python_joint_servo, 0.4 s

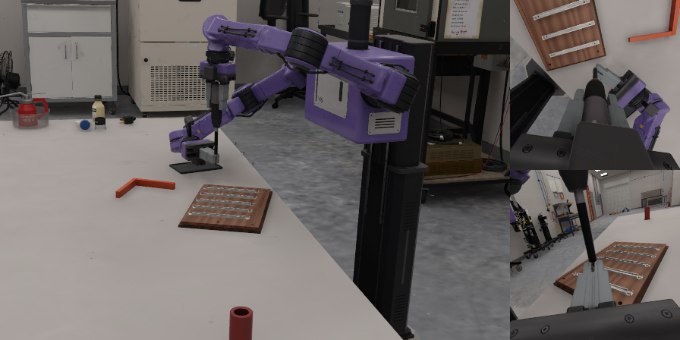R joints 38 50 120 88 -2 -80 98, 455 -95 92, -17 98 0, 98 17 0, 3. L joints 113 3 84 79 79 109 -105, 453 -84 255, 0 0 -100, 57 -82 0, 32. Torso joints 687. Base. Camera 1130 1771 667, -38 -88 -29, -92 39 4
right.servo_j([0.657, 0.873, 2.095, 1.531, -0.042, -1.401, 1.711])
right.gripper.move(0.003)
left.servo_j([1.976, 0.053, 1.460, 1.380, 1.375, 1.905, -1.837])
left.gripper.move(0.032)
torso.move(0.687)
base.move(0.000, 0.000, 0.000)

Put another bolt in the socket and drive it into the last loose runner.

right.servo_j([0.655, 0.873, 2.097, 1.533, -0.036, -1.403, 1.710])
right.gripper.move(0.005)
left.servo_j([1.982, 0.053, 1.463, 1.384, 1.376, 1.907, -1.834])
left.gripper.move(0.022)
